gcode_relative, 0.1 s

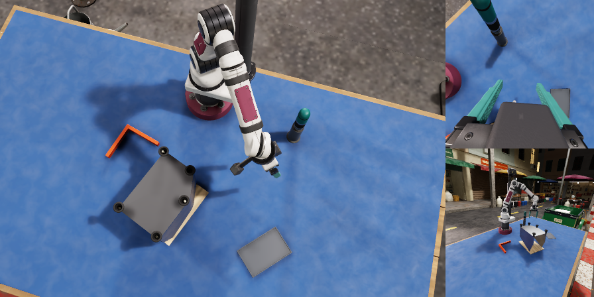R 227 261 197, -15 19 -97, 74 67 1, 74. Camera 560 228 1307, -29 -10 -95, -29 96 -1

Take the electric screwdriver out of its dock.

G91 G1 X-20.2 Y4.1 Z-1.3 A2.7 B2.9 C1.4 S74.1
